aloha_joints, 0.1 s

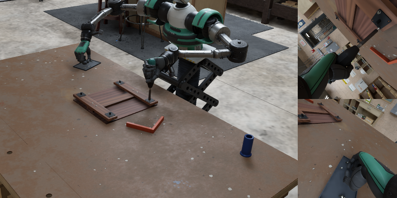R joints 90 69 -86 97 93 -44 6, 585 -262 775, -10 21 -97, 93 37 -1, 0, tips 17 36 107, 18 58 108, 7 43 74, -10 40 66, -22 39 60. L joints 83 75 -73 114 7 -48 -14, 661 379 946, 70 71 -10, -69 70 20, 0, tips 37 -66 101, 20 -35 72, 5 -34 72, -9 -29 69, -21 -28 68. Torso joints 144. Base. Camera 1787 1589 1714, -60 -65 -47, -75 66 5
[1.441, 1.302, -1.273, 1.995, 0.120, -0.845, -0.243, 0.00, 0.037, -0.066, 0.101, 0.020, -0.035, 0.072, 0.005, -0.034, 0.072, -0.009, -0.029, 0.069, -0.021, -0.028, 0.068, 1.572, 1.202, -1.494, 1.691, 1.630, -0.760, 0.104, 0.00, 0.017, 0.036, 0.107, 0.018, 0.058, 0.108, 0.007, 0.043, 0.074, -0.010, 0.040, 0.066, -0.022, 0.039, 0.060, 0.144, 0.000, 0.000, 0.000]

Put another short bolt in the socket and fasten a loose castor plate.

[1.443, 1.305, -1.271, 2.000, 0.133, -0.848, -0.247, 0.00, 0.034, -0.072, 0.098, 0.022, -0.044, 0.052, 0.006, -0.044, 0.054, -0.010, -0.040, 0.049, -0.023, -0.041, 0.047, 1.571, 1.204, -1.494, 1.692, 1.630, -0.760, 0.104, 0.00, 0.017, 0.037, 0.107, 0.018, 0.058, 0.108, 0.007, 0.044, 0.073, -0.010, 0.040, 0.066, -0.022, 0.039, 0.060, 0.144, 0.000, 0.000, 0.000]
